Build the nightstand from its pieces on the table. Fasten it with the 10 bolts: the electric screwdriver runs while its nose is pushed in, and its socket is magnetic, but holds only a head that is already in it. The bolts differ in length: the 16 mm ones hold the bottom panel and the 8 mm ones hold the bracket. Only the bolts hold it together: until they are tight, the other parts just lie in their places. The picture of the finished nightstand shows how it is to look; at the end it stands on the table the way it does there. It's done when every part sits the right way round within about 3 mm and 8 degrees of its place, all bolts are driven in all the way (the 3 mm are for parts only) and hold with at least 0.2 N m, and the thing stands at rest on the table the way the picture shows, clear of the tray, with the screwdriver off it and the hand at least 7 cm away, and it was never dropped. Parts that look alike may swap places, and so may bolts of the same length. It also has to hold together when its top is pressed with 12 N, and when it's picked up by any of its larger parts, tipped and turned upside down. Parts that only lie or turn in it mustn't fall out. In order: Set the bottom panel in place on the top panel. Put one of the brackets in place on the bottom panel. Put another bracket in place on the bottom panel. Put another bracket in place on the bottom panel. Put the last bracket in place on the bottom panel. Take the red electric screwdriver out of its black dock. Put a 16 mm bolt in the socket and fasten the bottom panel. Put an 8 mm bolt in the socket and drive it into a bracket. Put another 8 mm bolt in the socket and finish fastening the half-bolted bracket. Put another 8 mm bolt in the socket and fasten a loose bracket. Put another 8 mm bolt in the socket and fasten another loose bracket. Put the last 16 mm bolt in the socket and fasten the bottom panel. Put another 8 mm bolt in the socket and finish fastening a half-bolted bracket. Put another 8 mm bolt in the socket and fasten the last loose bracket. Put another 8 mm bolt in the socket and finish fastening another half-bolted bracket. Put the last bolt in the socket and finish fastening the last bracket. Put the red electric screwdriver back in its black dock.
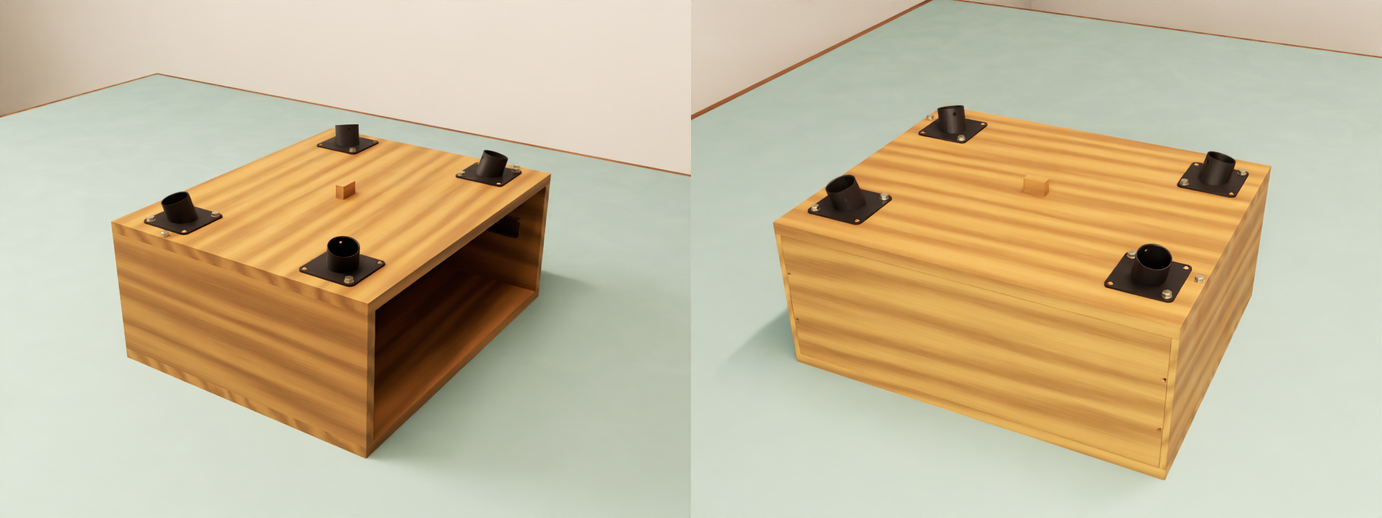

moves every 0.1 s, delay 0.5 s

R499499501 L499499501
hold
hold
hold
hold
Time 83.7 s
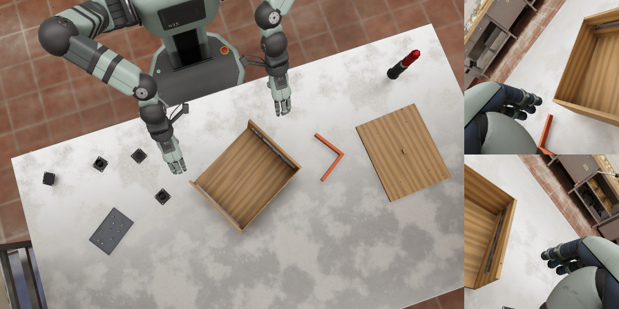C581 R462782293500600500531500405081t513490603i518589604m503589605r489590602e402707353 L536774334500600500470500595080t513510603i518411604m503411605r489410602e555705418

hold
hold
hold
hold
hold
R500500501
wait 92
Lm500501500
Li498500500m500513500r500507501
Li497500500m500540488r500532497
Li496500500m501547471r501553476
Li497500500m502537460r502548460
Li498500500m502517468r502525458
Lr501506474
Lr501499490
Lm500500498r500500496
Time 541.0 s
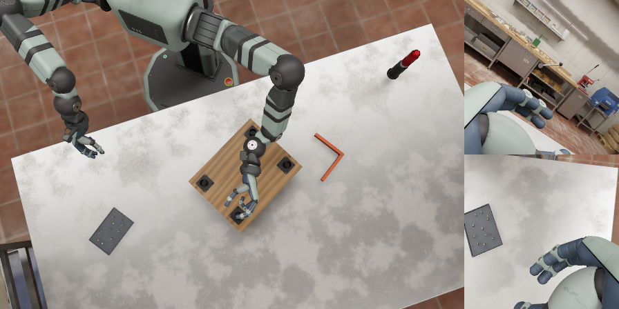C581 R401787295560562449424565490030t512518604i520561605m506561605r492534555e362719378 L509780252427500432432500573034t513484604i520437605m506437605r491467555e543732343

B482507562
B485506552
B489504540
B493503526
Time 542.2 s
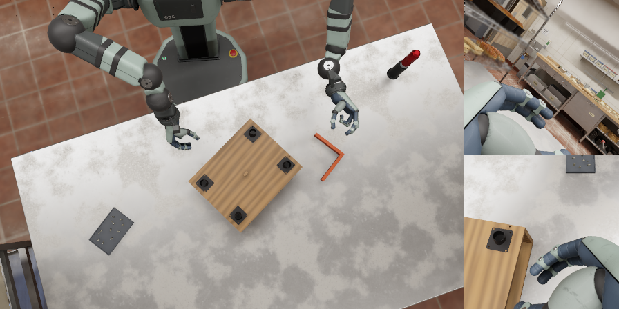C581 R473787303576562480436564458030t512518604i520561605m506561605r492534555e401719360 L588780311464500407407500536034t513484604i520437605m506437605r491467555e579732407

B485517574
B486517572
B486516568
B488515561
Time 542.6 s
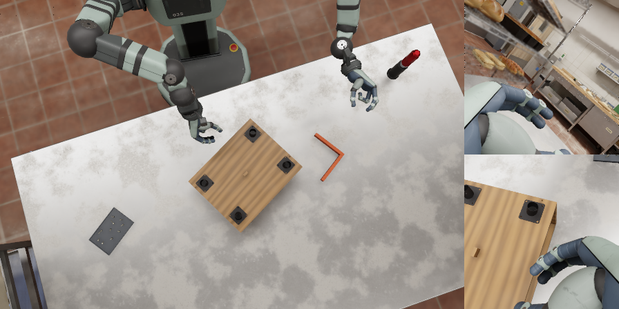C581 R495787310578562490442564450030t512518604i520561605m506561605r492534555e416719357 L608779333476500403403500524034t513484604i520437605m506437605r491467555e587732427

B490512551
B493509538
B495506524
hold
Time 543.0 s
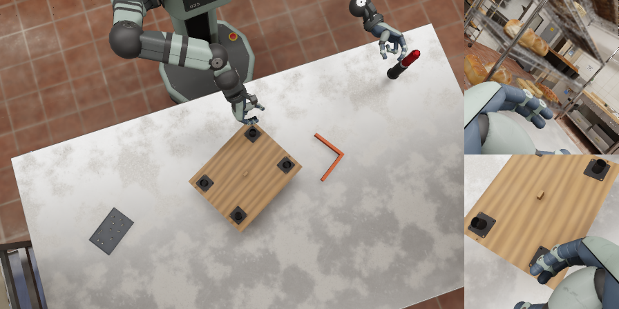C581 R528787328578562507454564438030t512518604i520561605m506561605r492534555e441719356 L634780374497500400400500503034t513484604i520437605m506437605r491467555e593732461

hold
hold
hold
hold
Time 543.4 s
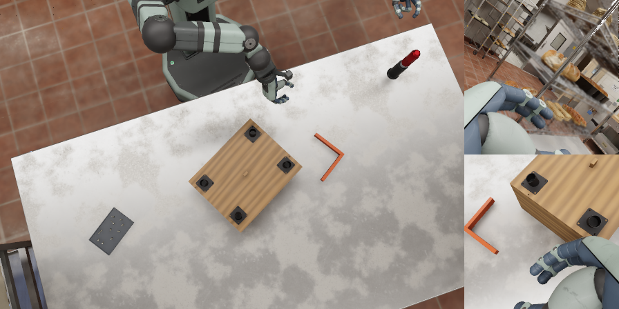C581 R550787344576562519464564432030t512518604i520561605m506561605r492534555e459719359 L647780407513500401401500487034t513484604i520437605m506437605r491467555e593732486

hold
hold
hold
hold
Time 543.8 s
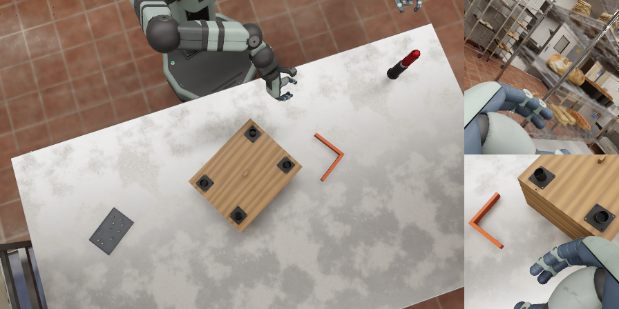C581 R551787346576562520466565432030t512518604i520561605m506561605r492534555e461719360 L648779409515500401401500485034t513484604i520437605m506437605r491467555e593732489

hold
hold
hold
hold
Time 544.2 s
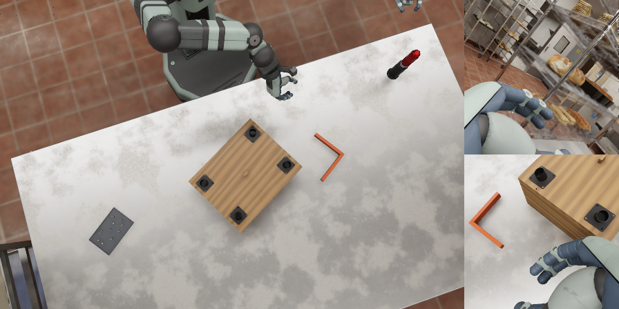C581 R552787346576562520466564432030t512518604i520561605m506561605r492534555e461719360 L648780410515500401401500485034t513484604i520437605m506437605r491467555e593732489

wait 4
L498500500
L498505500
L498513500
L498524500
L498535499
L499543498500501500500
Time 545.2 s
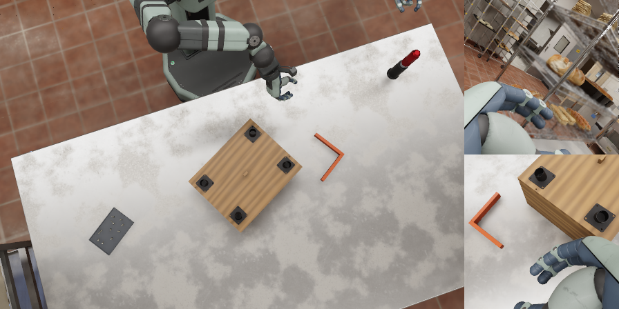C581 R552787346576562520466564432030t512518604i520561605m506561605r492534555e461719360 L648780410515500401401500485034t513484604i520437605m506437605r491467555e593732489

L499546497e511550499
L499542499
L498534500
L497523499
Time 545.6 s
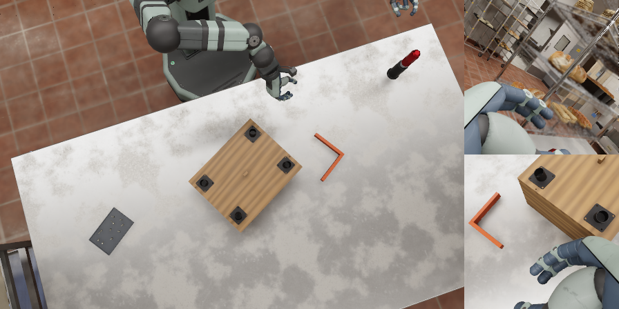C581 R551787346576562520466564432030t512518604i520561605m506561605r492534555e461719360 L647788409515500401401500485034t513484604i520437605m506437605r491467555e595738489

L497514499
L498506500
hold
hold
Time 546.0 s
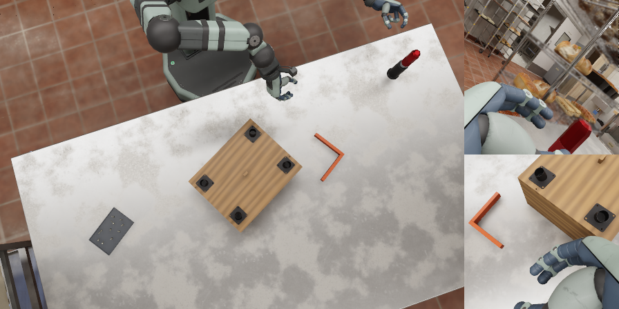C581 R552787346576562520466564432030t512518604i520561605m506561605r492534555e461719360 L648806408514500401401500486034t513484604i520437605m506437605r491467555e600757488

hold
hold
hold
hold
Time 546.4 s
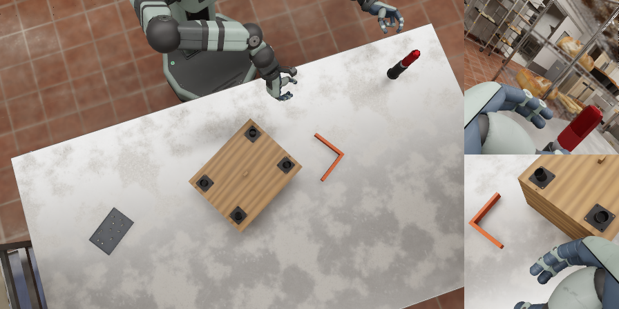C581 R552787346576562520466564432030t512518604i520561605m506561605r492534555e461719360 L647812408514500401401500486034t513484604i520437605m506437605r491467555e601762483

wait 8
Li500499500
Lt500504501i500494501m500497500r500500502
Lt500513501i499486501m499490501r500502514
Lt500521500i498479500m498481501r499486538
Lt500522498i498480498m498477500r498459545
Lm498482499r498444532
Lr499460512
Lr500480500
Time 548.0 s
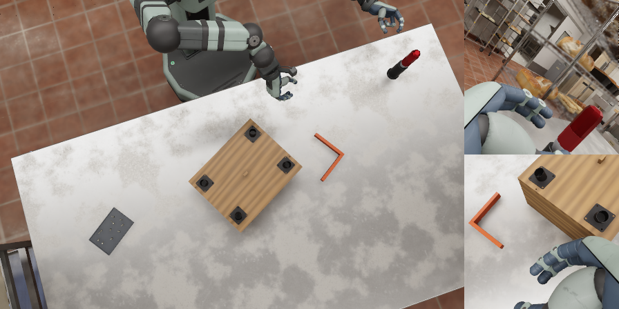C581 R552787346576562520466564432030t512518604i520561605m506561605r492534555e461719360 L647812408514500401401500486039t513486605i520434606m506436605r491467556e601762483

Lr500490498
hold
hold
hold
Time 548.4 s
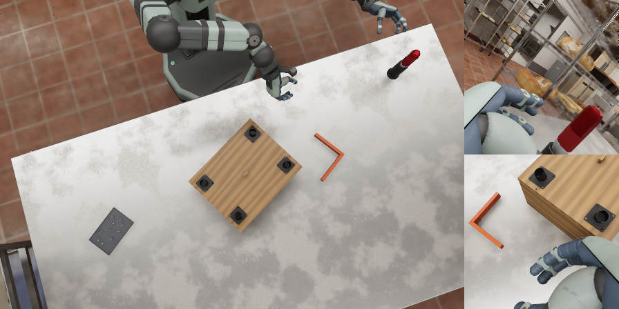C581 R552787346576562520466564432030t512518604i520561605m506561605r492534555e461719360 L647812408514500401401500486080t513509604i518412605m503412606r489425604e601762483

hold
hold
hold
hold
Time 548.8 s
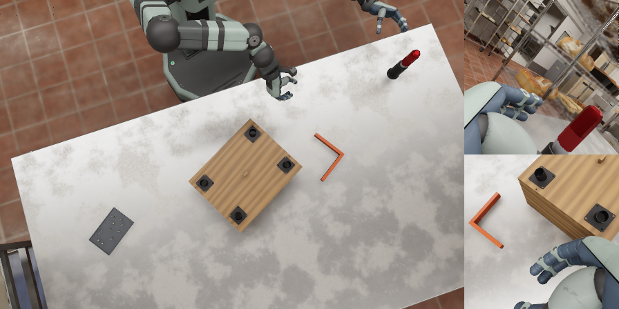C581 R552787346576562520466564432030t512518604i520561605m506561605r492534555e461719360 L647812408514500401401500486080t513510603i518411604m503410606r489410602e601762483

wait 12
L500498498
L504498493
L509497484
L515497474500500499500
L520497468
L522498466
L519497466
L514497468
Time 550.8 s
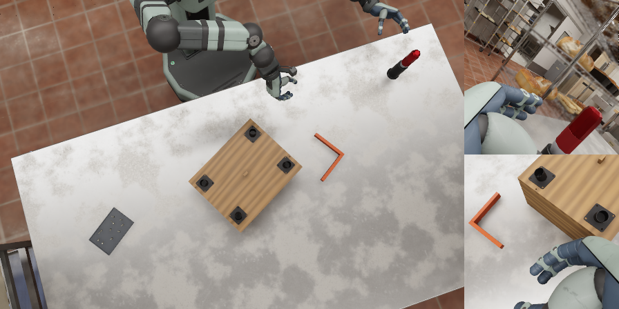C581 R552787346576562520466564432030t512518604i520561605m506561605r492534555e461719360 L649812406514500401401500486080t513510603i518411604m503410606r489410602e602762482

L509498471
L505498473
L503498474
L503498477
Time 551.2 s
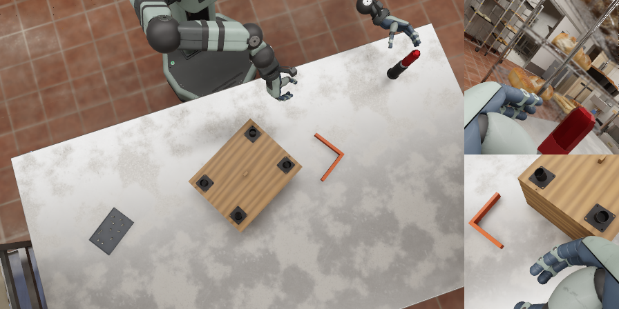C581 R552787346576562520466564432030t512518604i520561605m506561605r492534555e461719360 L658811392513499401401501487080t513511603i518411604m503410606r489410602e602763472

L503498480
L503499485
L501499488
L500498493
